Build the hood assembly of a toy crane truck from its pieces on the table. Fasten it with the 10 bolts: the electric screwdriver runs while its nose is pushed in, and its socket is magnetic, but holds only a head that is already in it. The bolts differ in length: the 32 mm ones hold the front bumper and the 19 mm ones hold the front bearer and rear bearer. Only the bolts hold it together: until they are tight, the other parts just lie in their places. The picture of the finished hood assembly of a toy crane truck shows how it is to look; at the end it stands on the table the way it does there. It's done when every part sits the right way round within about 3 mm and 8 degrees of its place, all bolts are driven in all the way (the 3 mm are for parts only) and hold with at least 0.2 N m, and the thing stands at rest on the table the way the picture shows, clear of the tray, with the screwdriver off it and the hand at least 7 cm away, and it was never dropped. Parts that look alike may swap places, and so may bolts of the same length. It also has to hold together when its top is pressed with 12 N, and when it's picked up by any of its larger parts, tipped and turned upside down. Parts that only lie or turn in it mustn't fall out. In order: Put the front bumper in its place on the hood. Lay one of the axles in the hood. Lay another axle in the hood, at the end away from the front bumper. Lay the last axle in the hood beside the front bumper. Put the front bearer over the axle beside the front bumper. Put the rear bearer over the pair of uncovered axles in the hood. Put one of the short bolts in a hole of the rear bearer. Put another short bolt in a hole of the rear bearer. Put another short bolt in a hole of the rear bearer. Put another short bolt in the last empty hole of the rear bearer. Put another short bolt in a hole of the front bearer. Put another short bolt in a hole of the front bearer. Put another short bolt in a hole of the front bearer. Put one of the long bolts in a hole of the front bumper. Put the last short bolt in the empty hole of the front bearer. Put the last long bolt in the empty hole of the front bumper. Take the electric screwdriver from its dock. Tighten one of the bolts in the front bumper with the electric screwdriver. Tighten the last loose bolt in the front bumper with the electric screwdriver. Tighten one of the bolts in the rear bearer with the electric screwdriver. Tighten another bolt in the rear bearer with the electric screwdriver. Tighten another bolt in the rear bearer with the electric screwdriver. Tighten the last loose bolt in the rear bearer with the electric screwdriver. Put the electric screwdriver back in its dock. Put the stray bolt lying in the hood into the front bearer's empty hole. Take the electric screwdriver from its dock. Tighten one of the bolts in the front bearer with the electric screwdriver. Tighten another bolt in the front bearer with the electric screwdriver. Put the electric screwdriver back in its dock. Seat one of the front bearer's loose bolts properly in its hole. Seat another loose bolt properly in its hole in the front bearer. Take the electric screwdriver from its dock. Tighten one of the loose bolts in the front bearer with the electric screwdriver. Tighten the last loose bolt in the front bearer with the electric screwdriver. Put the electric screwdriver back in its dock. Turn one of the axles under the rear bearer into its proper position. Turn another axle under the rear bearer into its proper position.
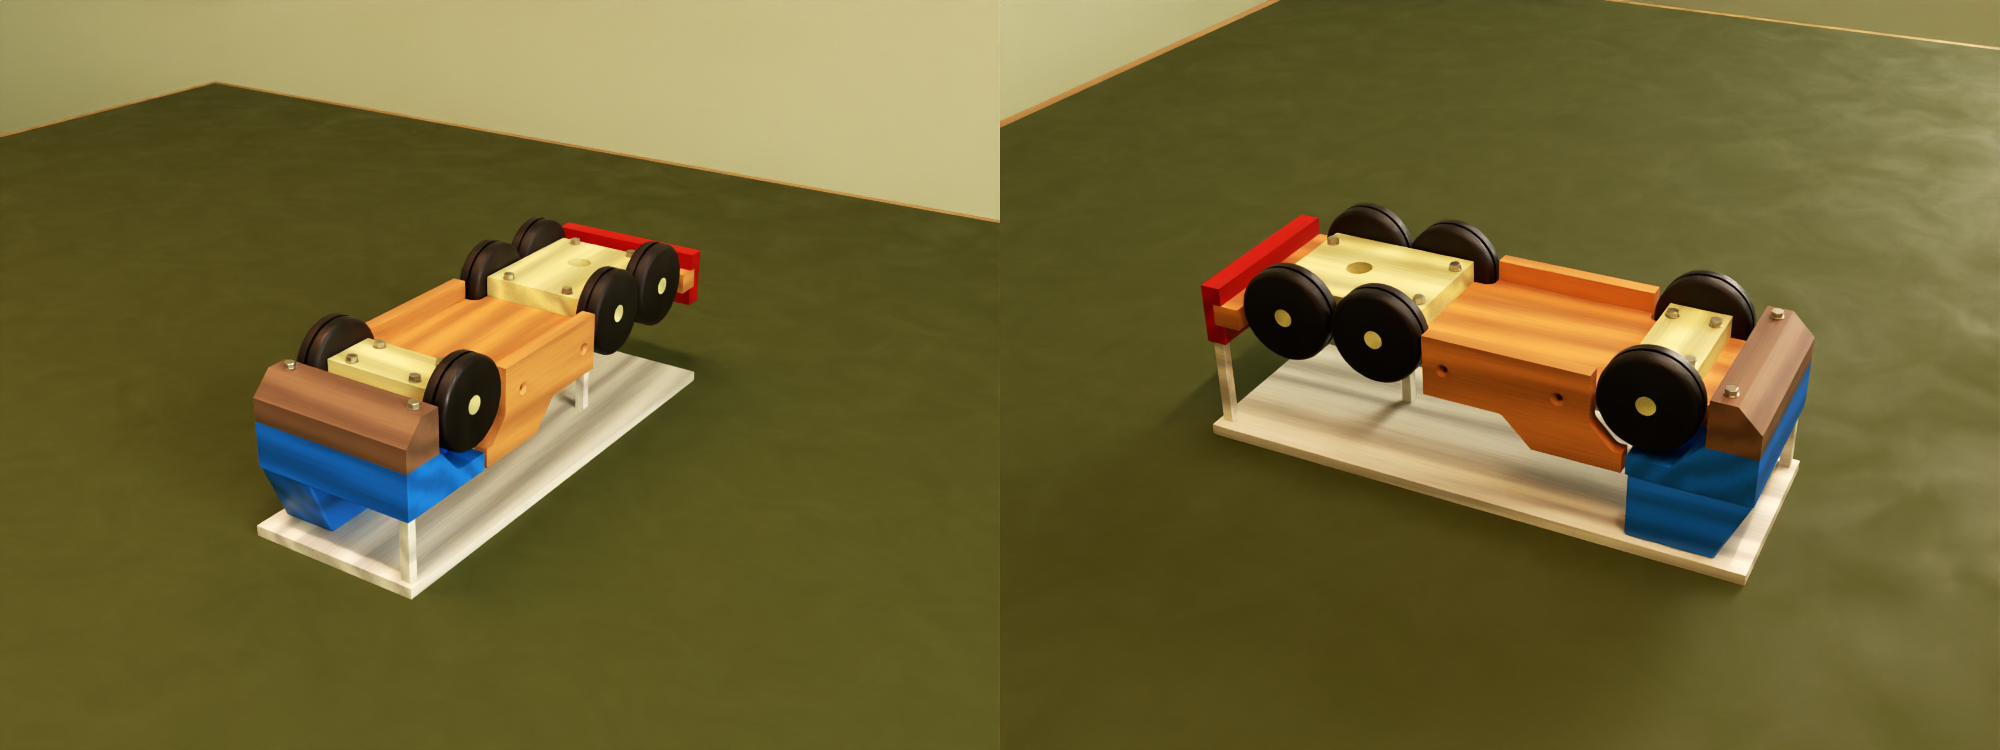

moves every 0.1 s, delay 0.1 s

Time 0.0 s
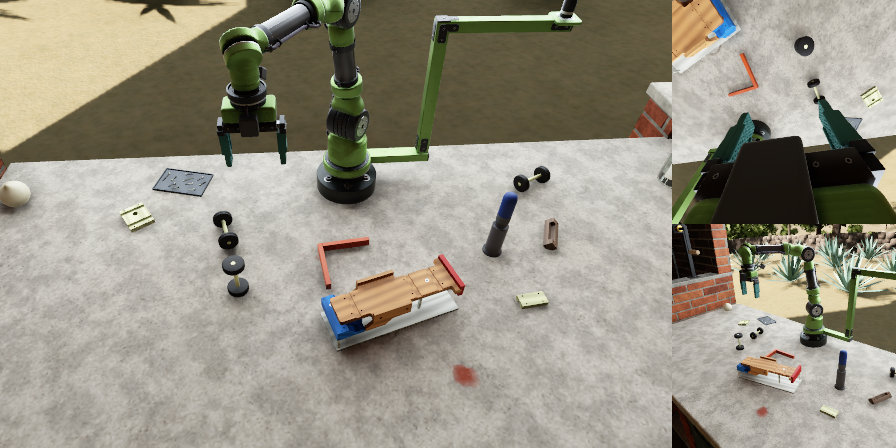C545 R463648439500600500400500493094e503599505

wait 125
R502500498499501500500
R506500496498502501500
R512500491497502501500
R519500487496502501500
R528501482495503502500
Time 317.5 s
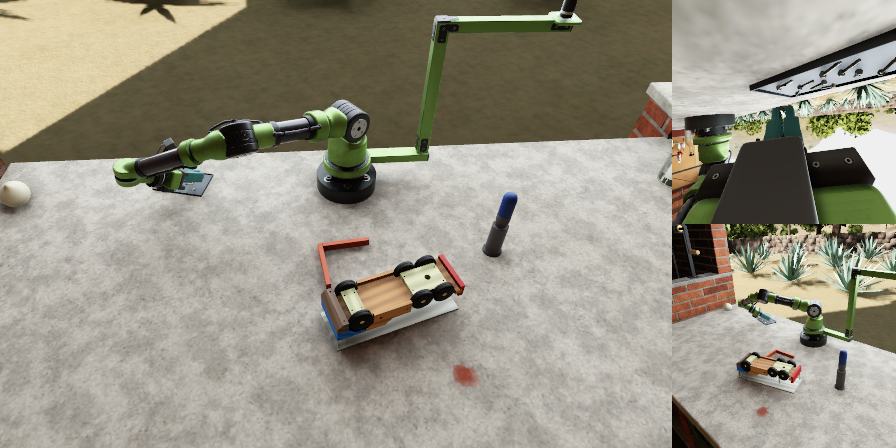C545 R407717512553558562421508560006e449657472

R505473462485492492500
R508477456485492492500
R510482453486492492500
R512485451486492493500
R515488452486493494500
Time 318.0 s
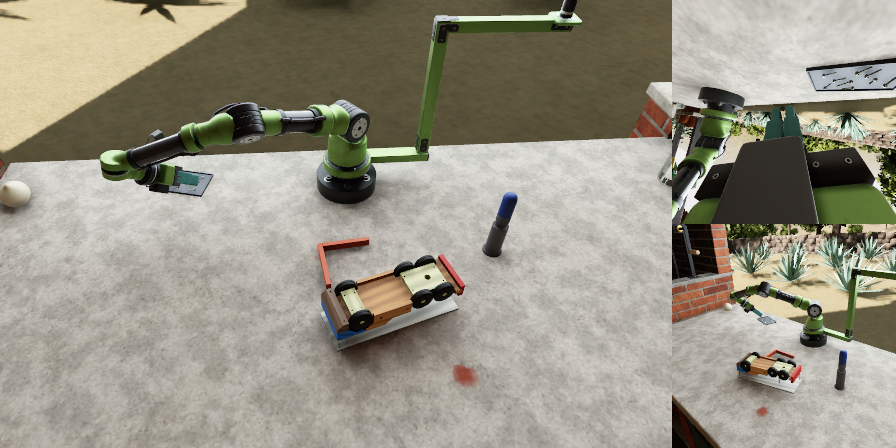C545 R410707491553566554416531544006e453648471

R518489452487492494500e514490491
R521490453487492494500
R522491453487492495500
R524492454487492495500
R527493456488492495500
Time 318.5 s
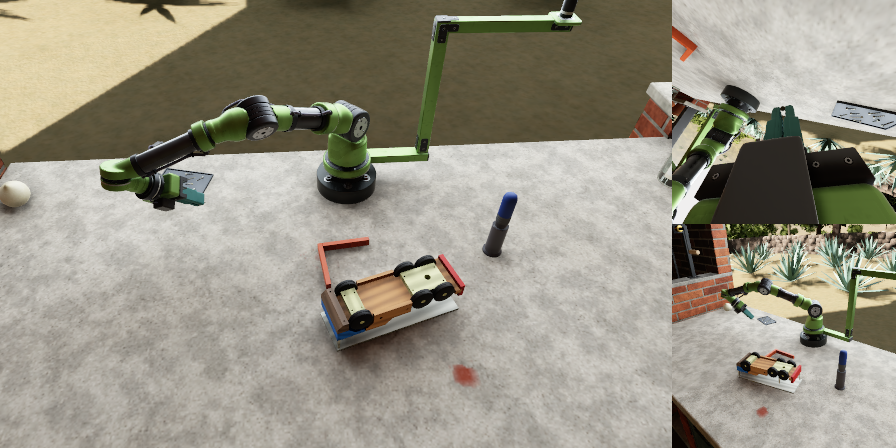C545 R421701466552573545415548521006e461642467

R529494457488492496500e519490490
R530494458488492496500
R531495460488492496500
R533495462488492496500
R536496463488492496500
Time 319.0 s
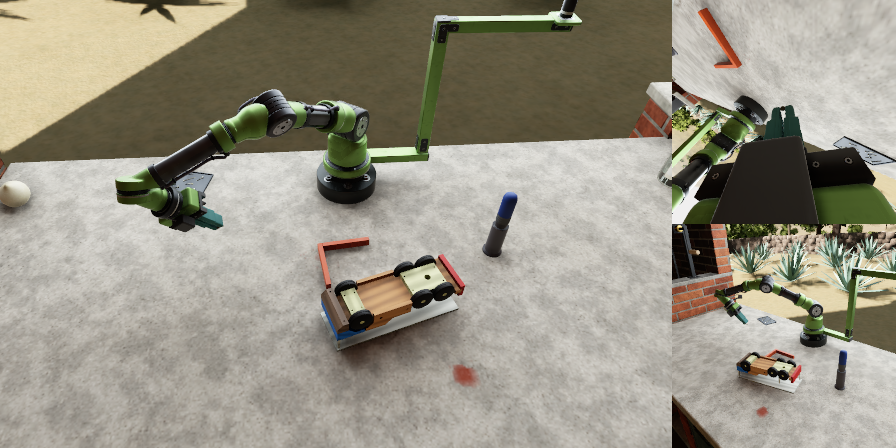C545 R438698441551578535418557494006e472635462

R537496465488492497500e525489493
R539497467488491497500
R541497468488491498500
R542497470488491498500
R543497472488492498500
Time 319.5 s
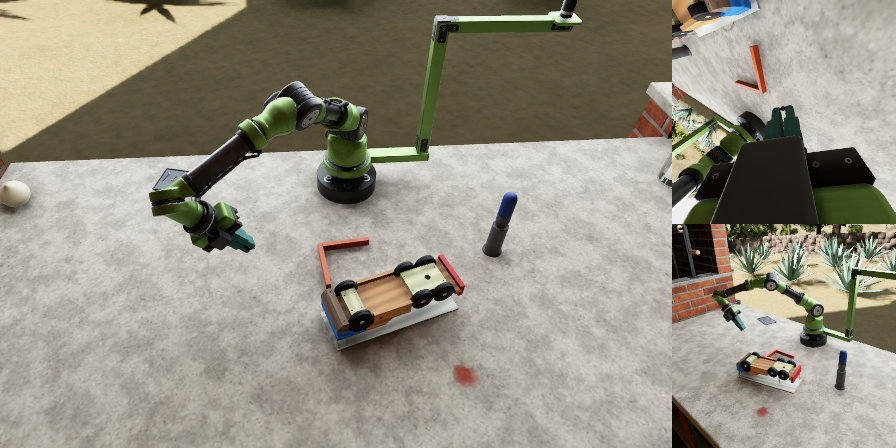C545 R460696423550583526424556468006e486628460

R545497475488491498500e528488501
R546498477488491498500
R547499479489491498500
R548499481489491499500
R549499483488490499500
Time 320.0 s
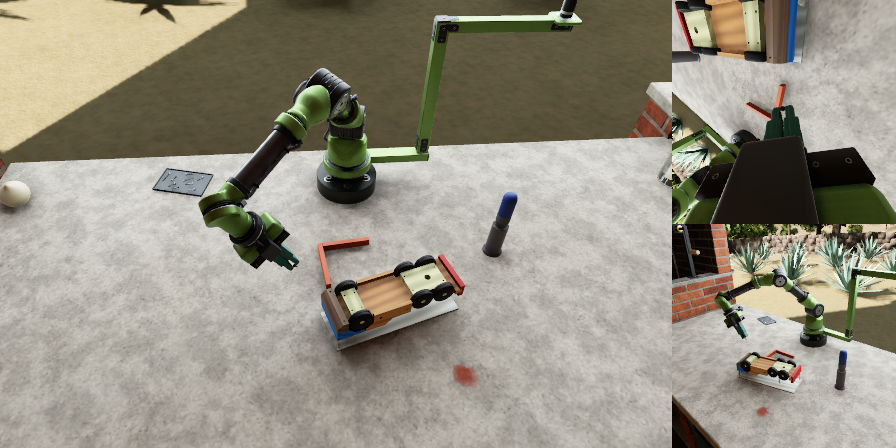C545 R485695411549585516433549444006e500622462

R549500486487490499500
R549500488488490500500e526488511
R550499490488490500500
R551500493487489500500
R551500496487489500500
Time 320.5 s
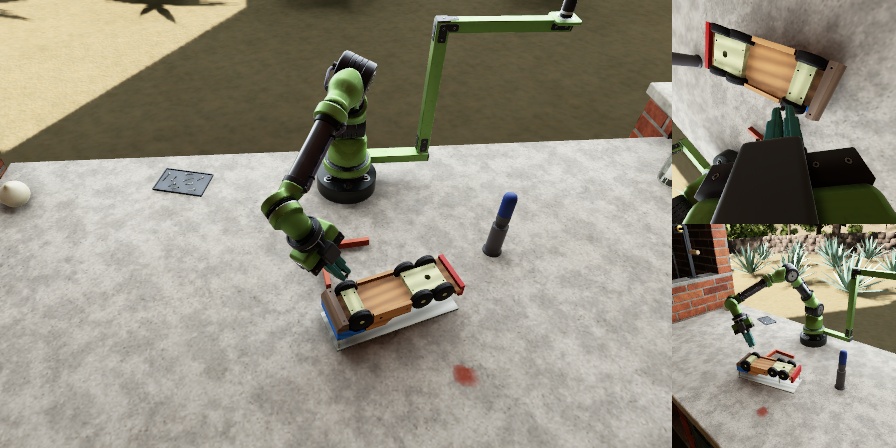C545 R512695405548588505446534423006e513615468

R551501498487489501500
R550501500486488501500
R546503501485487502500
R541505502485487502500e514492516
R529508502487489502500
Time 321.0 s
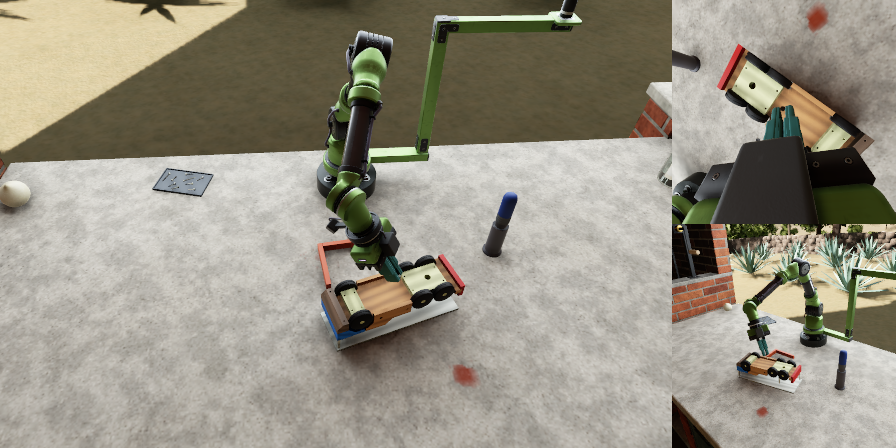C545 R537697405545589493466510407006e521609478

R515512502491492502500
R506514501495495501500
R502512501
R500507500
R499503500
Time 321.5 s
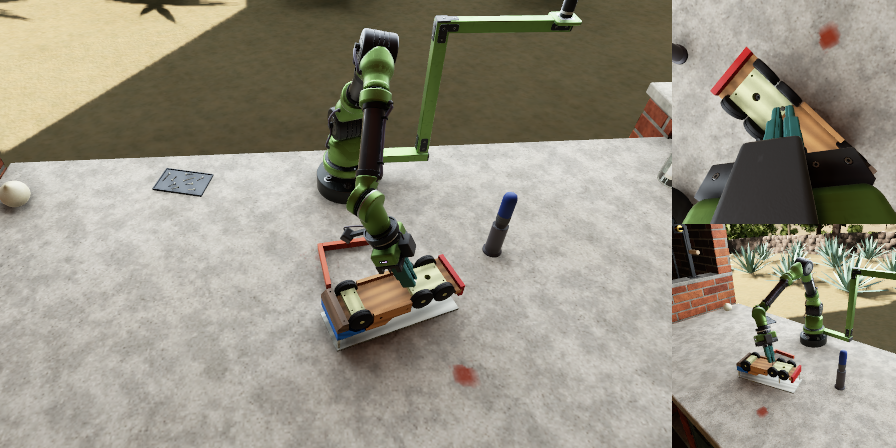C545 R541702406545589488473501404006e522609478

hold
hold
hold
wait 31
R501501500500500501500
R501501499501500503500
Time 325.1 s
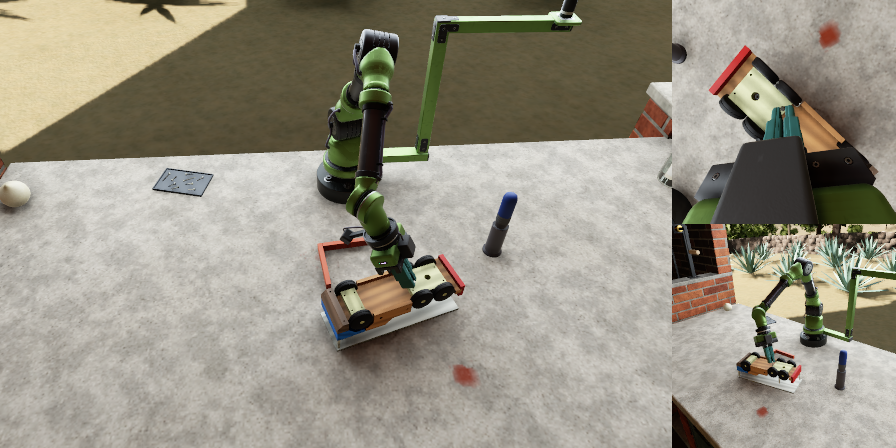C545 R541703406544589488473501404006e522610478

R501501499
hold
hold
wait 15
R499500500500500499500
R499500500499500497500
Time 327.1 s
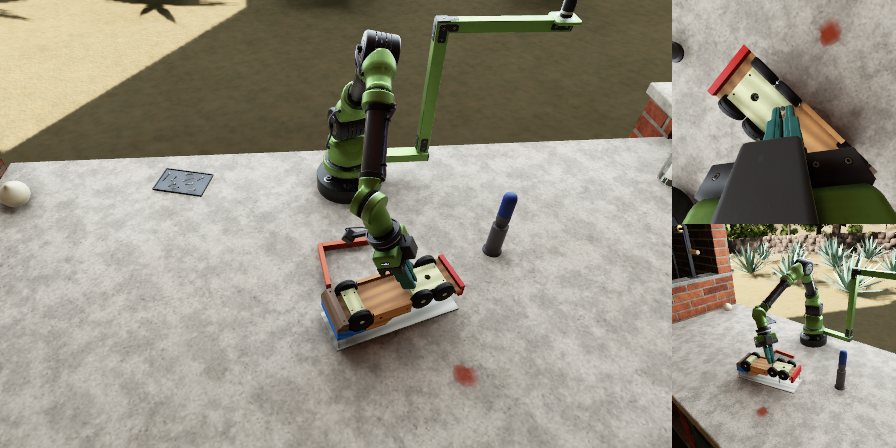C545 R541703405543590489473501404006e523610477

hold
hold
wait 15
R500501500
R500503500
R500504500
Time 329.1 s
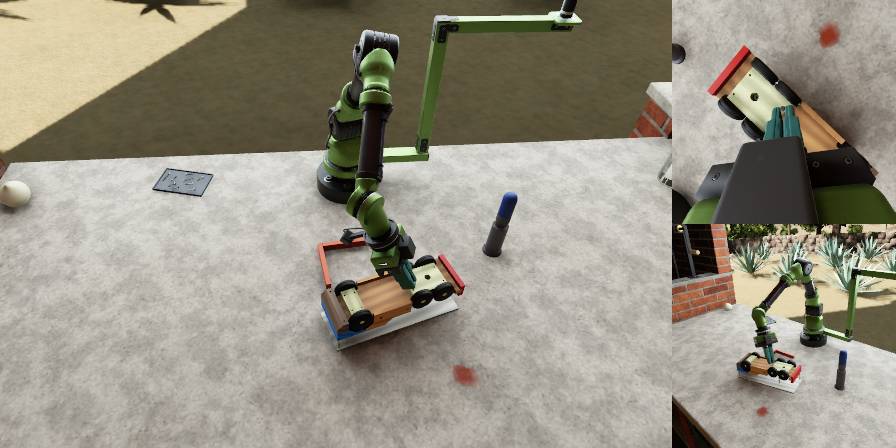C545 R541703405545589488473501404006e522610477

R500503500
R500503500
R500504500
R500504500
R500503500
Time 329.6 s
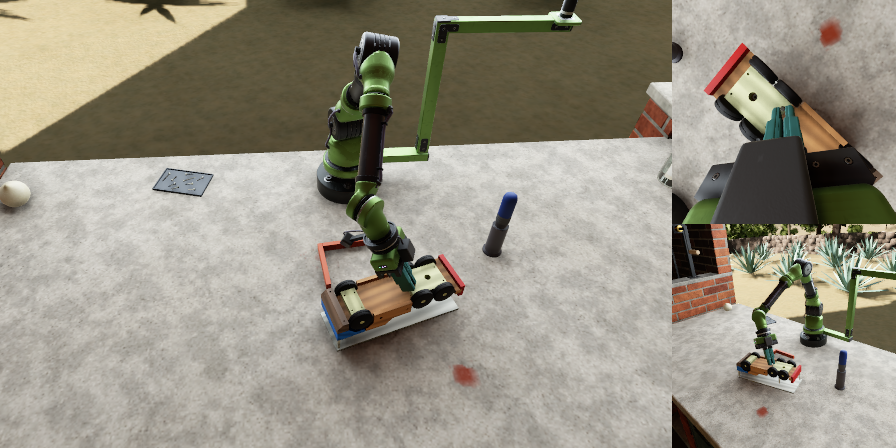C545 R541705405545589488473501404006e522610476

R500502500
hold
hold
hold
Re487499499
hold
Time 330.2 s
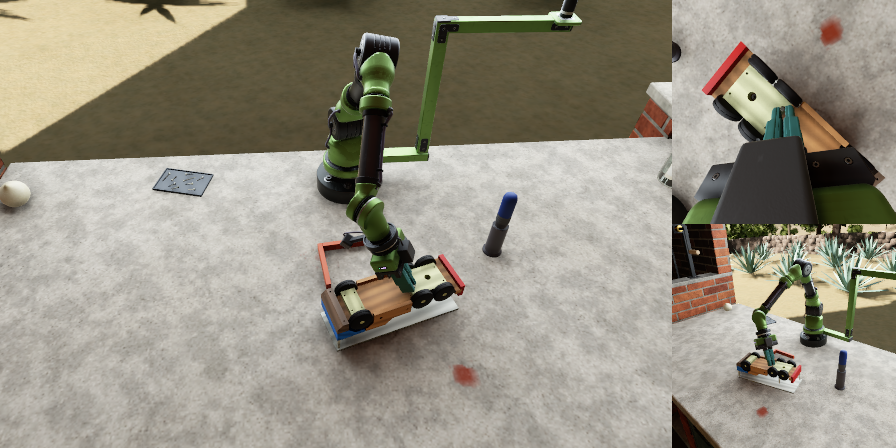C545 R541706405545589488473501404006e520610476

R499499499500500500514
R500500500500500500504
hold
hold
hold
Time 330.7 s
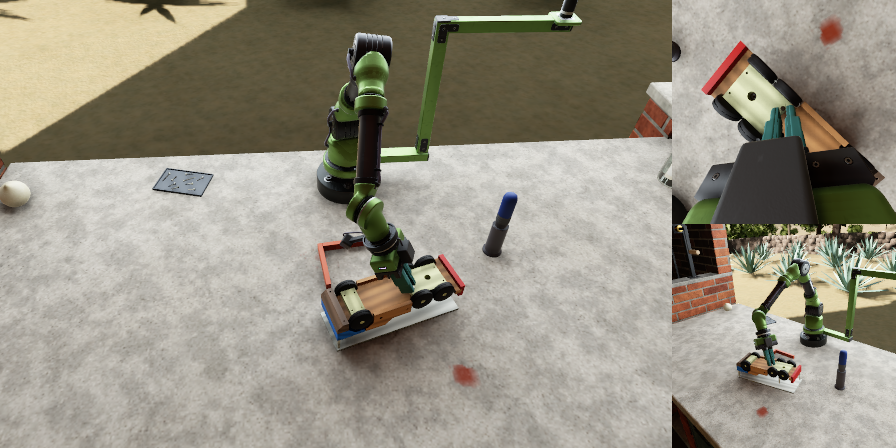C545 R541706405545589488473501404010e519610476

hold
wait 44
R500499500
R499496500
R497491501501500500500
R491486502503503499500
